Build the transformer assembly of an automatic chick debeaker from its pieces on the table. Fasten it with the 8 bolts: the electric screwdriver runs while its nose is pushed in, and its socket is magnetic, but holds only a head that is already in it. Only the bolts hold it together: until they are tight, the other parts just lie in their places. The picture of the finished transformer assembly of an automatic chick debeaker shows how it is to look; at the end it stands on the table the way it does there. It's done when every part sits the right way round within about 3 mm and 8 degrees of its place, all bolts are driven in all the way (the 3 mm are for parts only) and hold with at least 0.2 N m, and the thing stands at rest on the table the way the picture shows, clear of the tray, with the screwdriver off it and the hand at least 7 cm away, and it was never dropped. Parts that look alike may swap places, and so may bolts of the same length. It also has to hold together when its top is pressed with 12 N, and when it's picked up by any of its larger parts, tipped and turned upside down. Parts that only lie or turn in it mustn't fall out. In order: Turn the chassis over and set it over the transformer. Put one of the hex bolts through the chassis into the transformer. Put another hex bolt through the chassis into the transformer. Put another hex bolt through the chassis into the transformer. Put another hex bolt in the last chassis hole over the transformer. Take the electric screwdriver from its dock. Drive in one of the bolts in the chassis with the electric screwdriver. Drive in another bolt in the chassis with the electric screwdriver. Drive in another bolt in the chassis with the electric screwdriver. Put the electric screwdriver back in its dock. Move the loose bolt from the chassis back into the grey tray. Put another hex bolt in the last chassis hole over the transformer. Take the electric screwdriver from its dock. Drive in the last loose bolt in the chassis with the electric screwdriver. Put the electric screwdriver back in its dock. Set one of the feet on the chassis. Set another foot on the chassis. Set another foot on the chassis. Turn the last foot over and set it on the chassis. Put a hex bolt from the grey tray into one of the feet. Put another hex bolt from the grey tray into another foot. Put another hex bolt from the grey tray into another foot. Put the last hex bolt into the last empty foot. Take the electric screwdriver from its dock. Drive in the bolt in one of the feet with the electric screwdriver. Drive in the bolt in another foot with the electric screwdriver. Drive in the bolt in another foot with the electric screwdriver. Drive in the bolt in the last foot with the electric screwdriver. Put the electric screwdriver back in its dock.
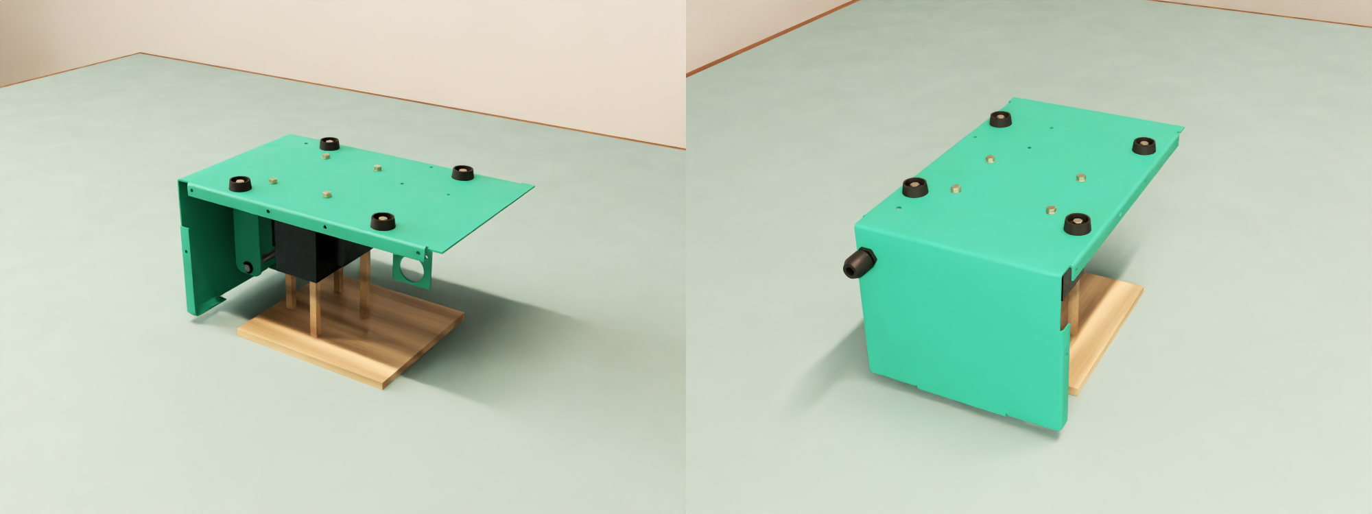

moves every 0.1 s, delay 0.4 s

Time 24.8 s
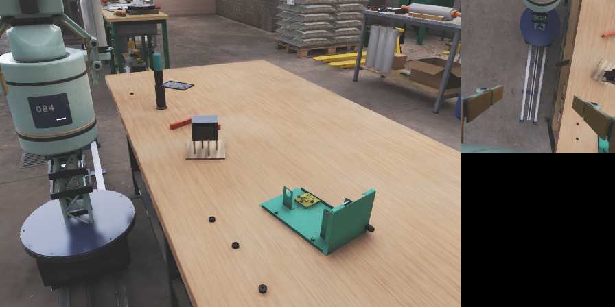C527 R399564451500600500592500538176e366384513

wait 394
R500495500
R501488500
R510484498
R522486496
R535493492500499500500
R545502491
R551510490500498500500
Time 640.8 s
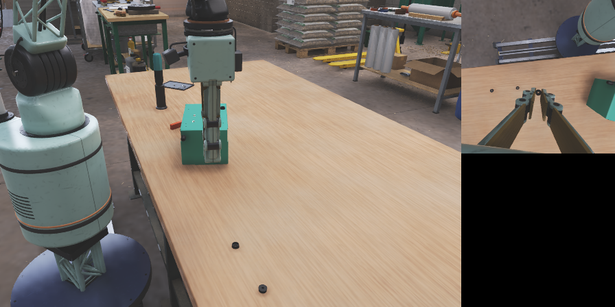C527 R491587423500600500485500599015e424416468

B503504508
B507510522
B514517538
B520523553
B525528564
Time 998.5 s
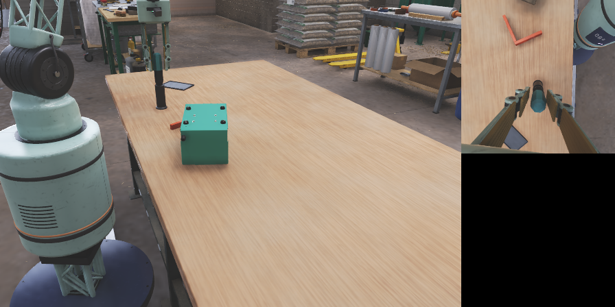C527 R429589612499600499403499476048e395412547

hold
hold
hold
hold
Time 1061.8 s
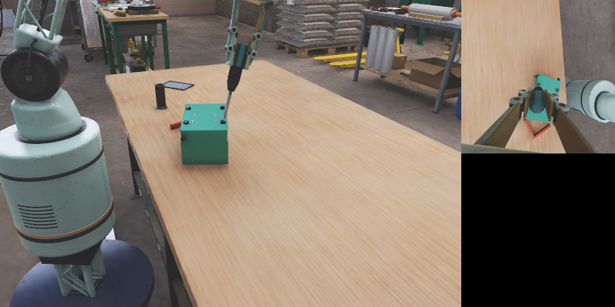C527 R507559509478595478405474482033e430414508

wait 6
R500501500
R500504500
hold
hold
hold
hold
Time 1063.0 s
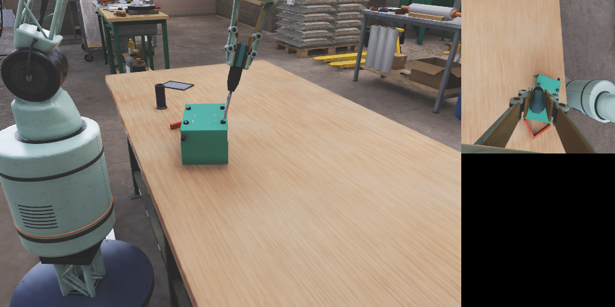C527 R507560509478595478405473482033e430414508

hold
R500501500
R499503500
R499504499
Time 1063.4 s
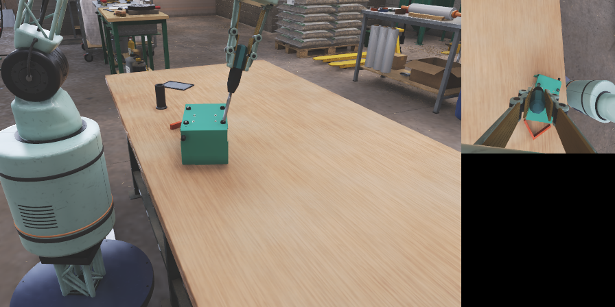C527 R507561509477595478405473482033e430414509

R499504499
hold
R499503499
R499504499
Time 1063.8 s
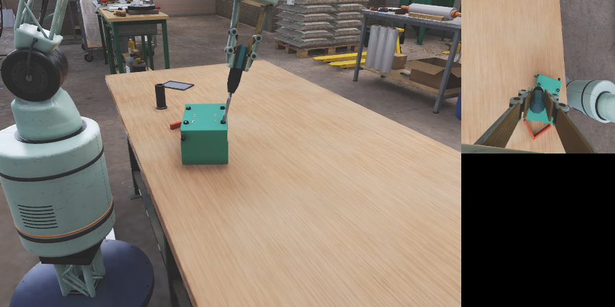C527 R507561509477595478405473482033e431414509

hold
R497503497502500498500
R494501494504500496500
R492500491505500494500
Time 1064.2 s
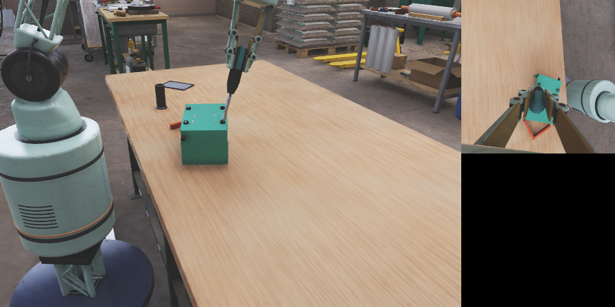C527 R507561509477595478405473482033e431414509

R492501491506500493500
R493501491507500493500
R492501492507500493500
R492501492506500493500
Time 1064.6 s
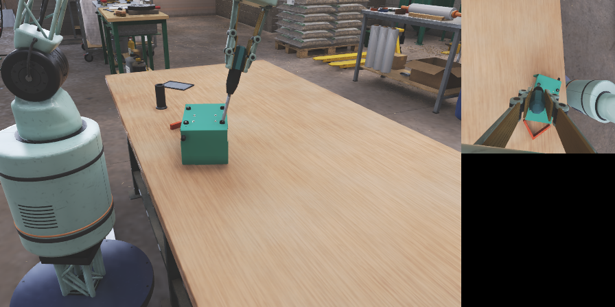C527 R505561507479596480405475481033e427412506

R492501492506500493500
R493502491506500494500
R493502492506501494500
R493501492506501494500
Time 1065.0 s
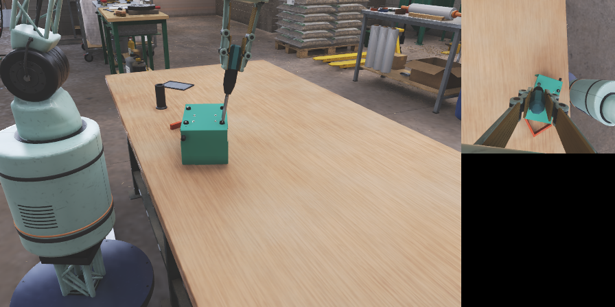C527 R502560504486598488403484479033e417409502

R492501492506500493500
R493501492505500494500
R495501494502500496500
R498501497500500498500
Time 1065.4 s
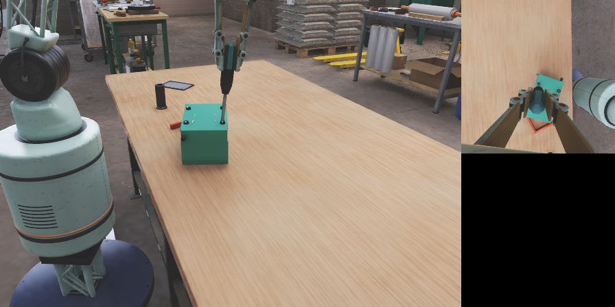C527 R500559501492600495403491479033e410407499

R500502499
R500502499
R500503499
R500504499
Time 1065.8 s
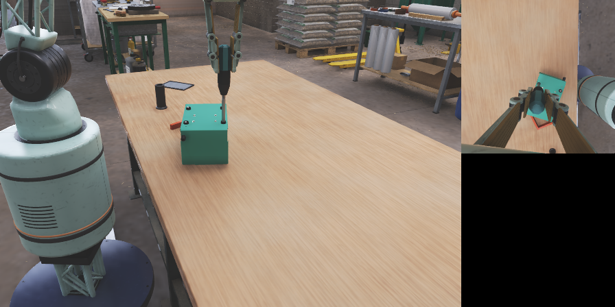C527 R497559498500600503402501479033e402405496

hold
R500503499
R500503499
R500504499
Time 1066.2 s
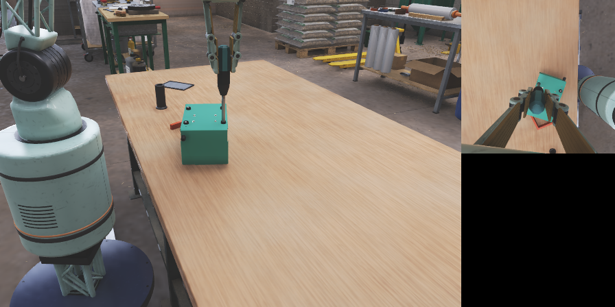C527 R496560498501600503402501479033e401405496

R499505500
hold
hold
R500504499
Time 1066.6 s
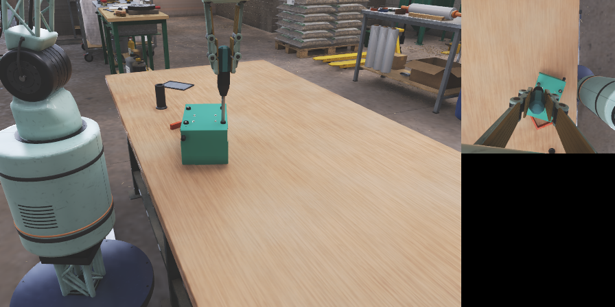C527 R497560498500600504402500478033e402405496

hold
R500504499
hold
R500505499
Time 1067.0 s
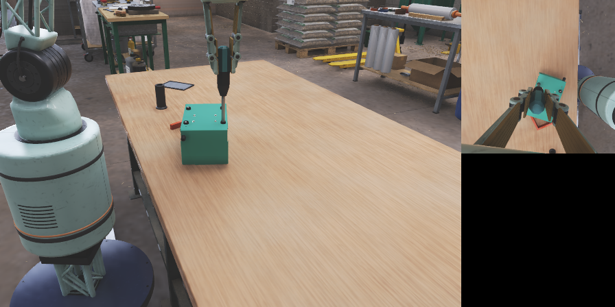C527 R496560498500600504402501479033e402405496

hold
hold
R500504500
hold
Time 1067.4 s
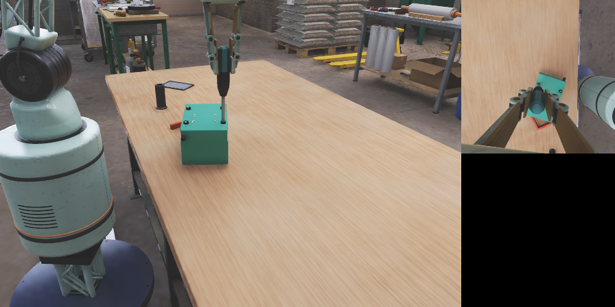C527 R496560498500600504402501479033e402405496

hold
hold
hold
hold
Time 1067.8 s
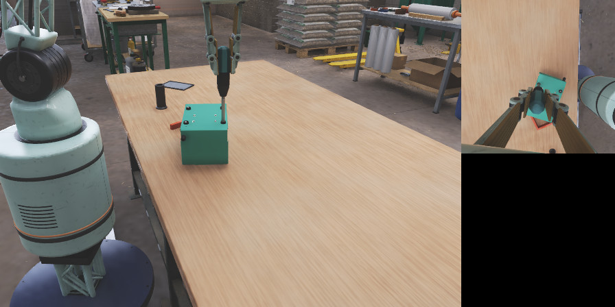C527 R496560498500600504402501479033e402405496

hold
R500504499
hold
hold
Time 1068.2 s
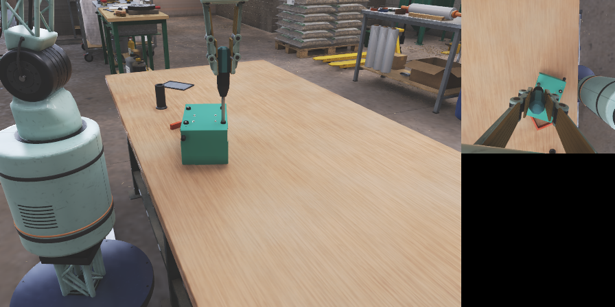C527 R496561498501600504402501479033e402405496

hold
R500504500
hold
hold
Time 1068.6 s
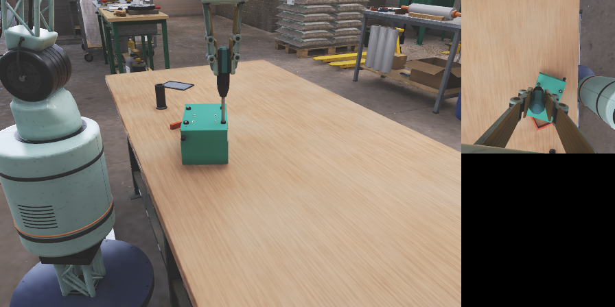C527 R496561498501600504402501479033e402405496

R501504499
hold
R500505499
hold
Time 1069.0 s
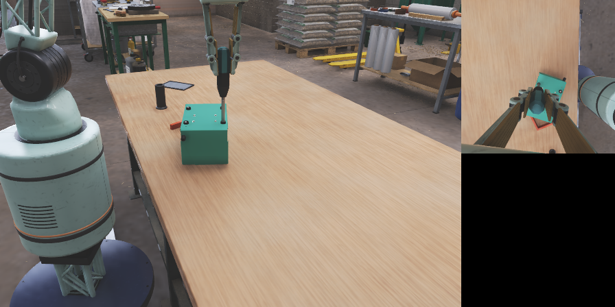C527 R496561498501600503402501478033e402405496

R500504500
hold
hold
hold
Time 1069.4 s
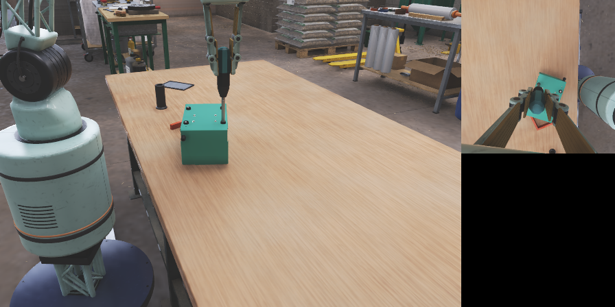C527 R496561498500600504402501479033e402405496

hold
hold
hold
hold
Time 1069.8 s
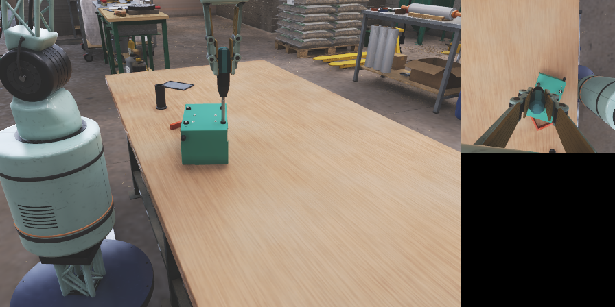C527 R496561498500600503402501479033e402405496

R500504499
R500500499
R500494499
R500485502
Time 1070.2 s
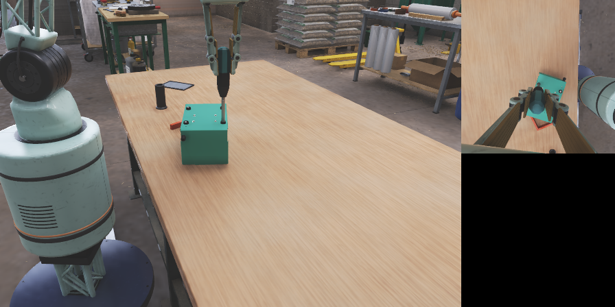C527 R496561498500600503402501479033e402405496

R500479506
R499473518
R499475530
R498481541
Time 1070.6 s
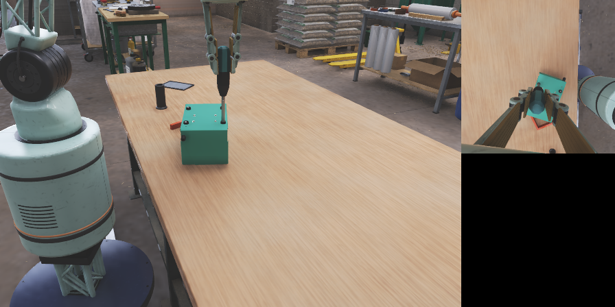C527 R496559498500600504402501479033e400404496

R498487546
R499495548
R498501547
R498510539
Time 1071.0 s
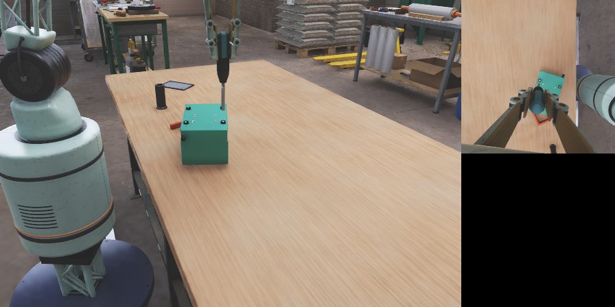C527 R496550506501600501402501479033e394403499

R498516526
R499518513
R499516505
R500509501
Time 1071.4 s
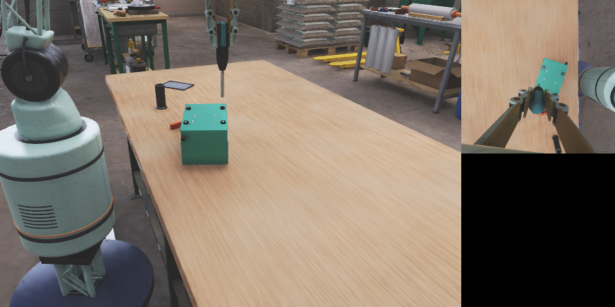C527 R495548523501600500402501479033e395403502

hold
hold
R500499500
hold
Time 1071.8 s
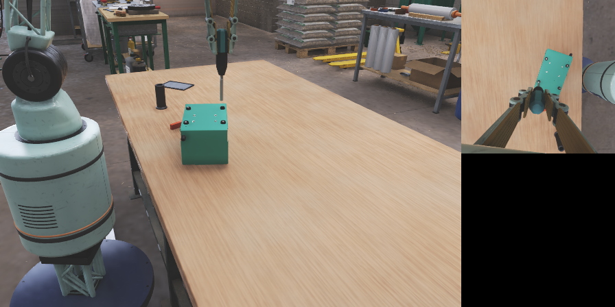C527 R495555531501600502402501479033e399404504

hold
hold
hold
hold
hold
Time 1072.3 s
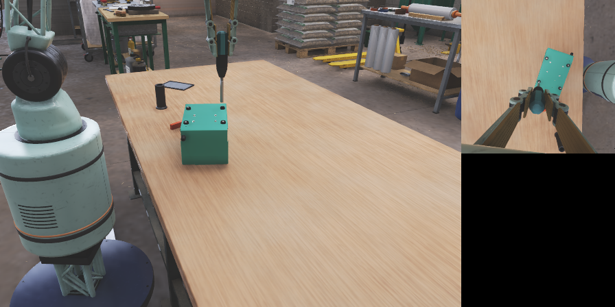C527 R495556531501600502402501479033e400404504

hold
hold
hold
hold
hold
hold
hold
hold
hold
hold
R500499500
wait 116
R500499503498500500500
R500499508495500500500
R500500514491500500500
R500501517488500499500
R500503519487500499500
R500505519487500500500
R500506517489500500500
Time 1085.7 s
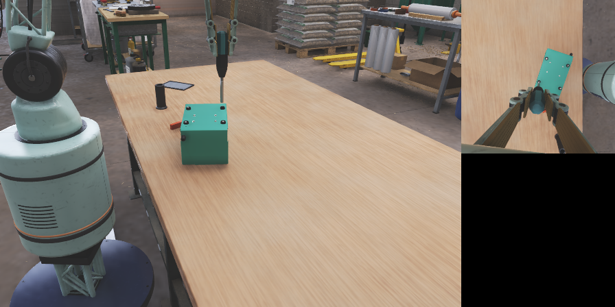C527 R495556533501600497402500479033e400405505

R501506514491500500500
R499504509494500500500
hold
hold
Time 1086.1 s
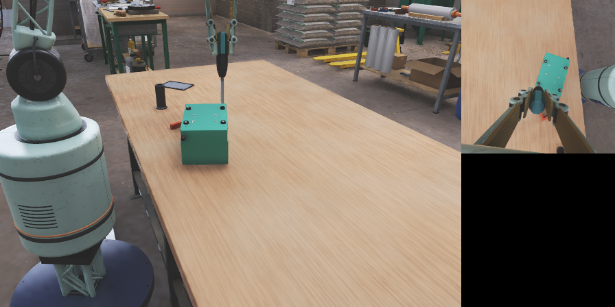C527 R495558541502597475402497479033e408407517

hold
hold
hold
hold
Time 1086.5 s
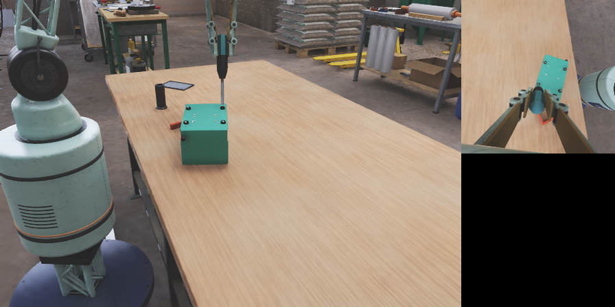C527 R494559543502595469402496480033e411409521

hold
hold
hold
hold
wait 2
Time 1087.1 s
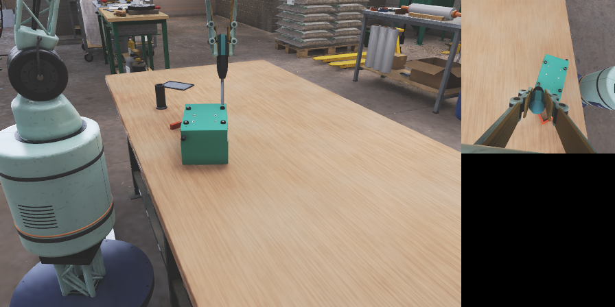C527 R495559543502595470402496480033e411409521

hold
hold
R500501501
R500503501
R500503500
R500501500
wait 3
R500500499
